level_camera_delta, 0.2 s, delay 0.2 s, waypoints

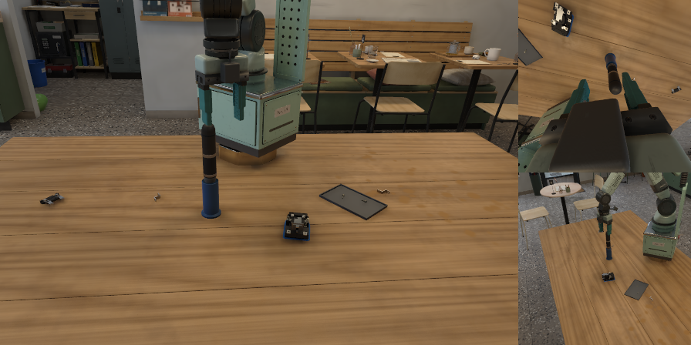R -68 251 751, 1 100 0, -87 0 -50, 62. Camera 508, 1 45 89, 100 -3 0

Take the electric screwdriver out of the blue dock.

R465533522501518501500
